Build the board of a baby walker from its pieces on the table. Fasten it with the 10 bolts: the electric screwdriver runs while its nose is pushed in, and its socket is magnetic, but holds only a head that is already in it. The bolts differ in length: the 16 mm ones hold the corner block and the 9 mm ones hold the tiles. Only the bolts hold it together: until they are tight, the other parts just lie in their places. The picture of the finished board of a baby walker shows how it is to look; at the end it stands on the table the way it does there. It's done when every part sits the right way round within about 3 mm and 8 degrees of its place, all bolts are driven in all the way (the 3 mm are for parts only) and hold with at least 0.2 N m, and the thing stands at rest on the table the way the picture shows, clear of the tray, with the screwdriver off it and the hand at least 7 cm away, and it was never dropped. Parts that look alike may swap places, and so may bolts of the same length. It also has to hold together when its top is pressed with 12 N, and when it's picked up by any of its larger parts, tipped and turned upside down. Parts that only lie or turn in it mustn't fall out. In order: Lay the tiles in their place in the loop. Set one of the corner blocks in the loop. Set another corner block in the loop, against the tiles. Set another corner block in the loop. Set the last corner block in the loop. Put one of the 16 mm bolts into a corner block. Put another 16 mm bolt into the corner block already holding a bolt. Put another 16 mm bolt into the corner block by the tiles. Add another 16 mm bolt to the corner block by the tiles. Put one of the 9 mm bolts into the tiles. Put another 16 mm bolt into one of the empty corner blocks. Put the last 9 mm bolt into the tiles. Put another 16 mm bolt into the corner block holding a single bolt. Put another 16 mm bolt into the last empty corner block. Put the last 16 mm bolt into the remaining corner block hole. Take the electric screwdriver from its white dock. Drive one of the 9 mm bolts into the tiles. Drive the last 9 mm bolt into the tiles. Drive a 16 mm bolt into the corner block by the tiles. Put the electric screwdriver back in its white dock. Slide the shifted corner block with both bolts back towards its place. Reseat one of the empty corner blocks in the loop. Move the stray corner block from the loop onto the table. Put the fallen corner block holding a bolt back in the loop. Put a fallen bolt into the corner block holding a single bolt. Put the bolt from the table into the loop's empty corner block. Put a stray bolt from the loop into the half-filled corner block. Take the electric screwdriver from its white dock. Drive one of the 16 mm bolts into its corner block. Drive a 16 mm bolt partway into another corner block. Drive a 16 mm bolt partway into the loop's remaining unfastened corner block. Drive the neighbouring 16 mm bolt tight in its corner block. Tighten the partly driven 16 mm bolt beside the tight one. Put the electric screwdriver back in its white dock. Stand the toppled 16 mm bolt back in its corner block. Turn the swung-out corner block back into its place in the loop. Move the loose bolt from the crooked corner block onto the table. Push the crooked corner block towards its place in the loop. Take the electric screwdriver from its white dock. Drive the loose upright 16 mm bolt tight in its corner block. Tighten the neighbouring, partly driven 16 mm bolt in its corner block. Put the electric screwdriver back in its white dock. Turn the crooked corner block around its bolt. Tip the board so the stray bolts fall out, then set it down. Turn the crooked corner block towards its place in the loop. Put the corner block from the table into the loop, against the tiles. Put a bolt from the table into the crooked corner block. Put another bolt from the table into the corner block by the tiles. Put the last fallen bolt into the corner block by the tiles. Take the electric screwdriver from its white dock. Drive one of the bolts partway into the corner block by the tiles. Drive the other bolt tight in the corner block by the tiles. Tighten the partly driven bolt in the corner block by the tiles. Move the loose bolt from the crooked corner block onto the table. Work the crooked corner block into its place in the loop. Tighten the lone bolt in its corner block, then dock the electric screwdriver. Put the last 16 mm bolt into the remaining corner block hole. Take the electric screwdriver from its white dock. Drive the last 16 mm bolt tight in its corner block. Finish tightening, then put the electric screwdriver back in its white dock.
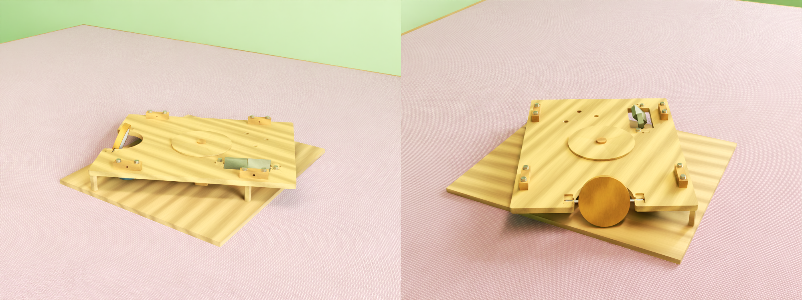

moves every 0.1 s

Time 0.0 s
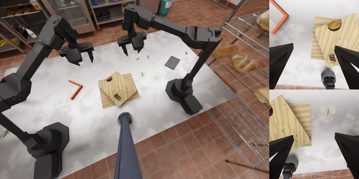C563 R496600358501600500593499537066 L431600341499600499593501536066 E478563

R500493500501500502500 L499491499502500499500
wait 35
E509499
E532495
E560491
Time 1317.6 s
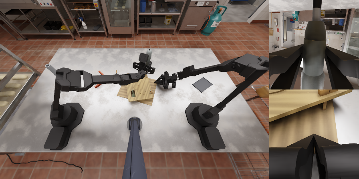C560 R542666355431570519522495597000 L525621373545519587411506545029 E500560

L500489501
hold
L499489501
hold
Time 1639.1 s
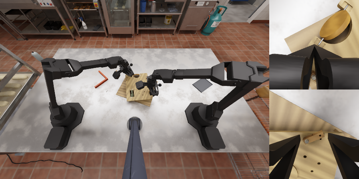C560 R526657327497600503522504402044 L491657372530593523564498423000 E500560

hold
R494483502
hold
hold
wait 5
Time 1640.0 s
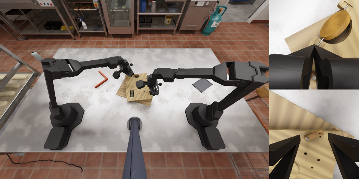C560 R526655327497600503522504402044 L491657372530593523564498423000 E500560

hold
hold
hold
hold
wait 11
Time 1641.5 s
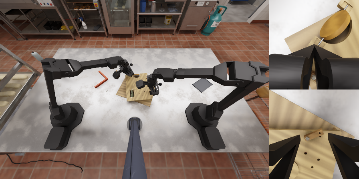C560 R526655327497600503522504402044 L491657372530593523564498423000 E500560

hold
hold
hold
hold
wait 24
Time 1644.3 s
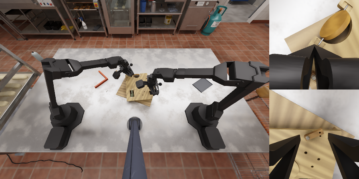C560 R526655327497600503522504402044 L491657372530593523564498423000 E500560

hold
hold
hold
hold
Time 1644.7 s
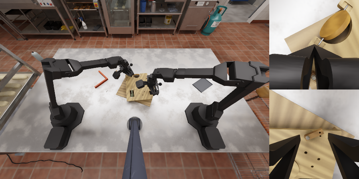C560 R526654327497600503522504402044 L491657372530593523564498423000 E500560

R495487502
hold
hold
hold
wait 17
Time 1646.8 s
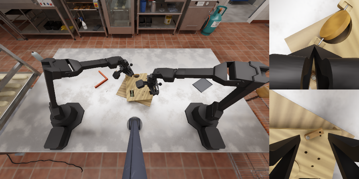C560 R526654327497600503522504402044 L491657372530593523564498423000 E500560

hold
hold
hold
hold
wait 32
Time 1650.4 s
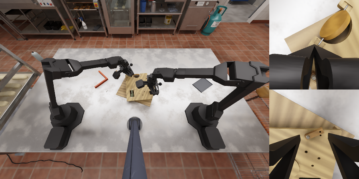C560 R526654327496600503522504402044 L491657372530593523564498423000 E500560

R495489502502499503469
R495489503502497503500
R495490504502495503500
R495489504502494503500
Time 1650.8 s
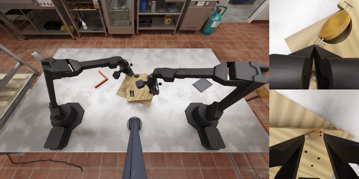C560 R526654327496600504524504403025 L491657372530593523564498423000 E500560

R495490504501494503500
R496493504501494502500
R496494504501494501500
R495495504501494501500
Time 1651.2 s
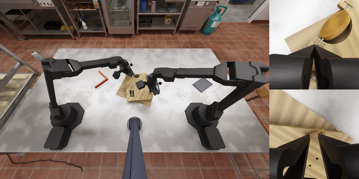C560 R526654328496600503531504405013 L491657372530593523564498423000 E500560

R495495504501494501500
R495494504501494502500
R495494504501494502500
R495493504501495502500
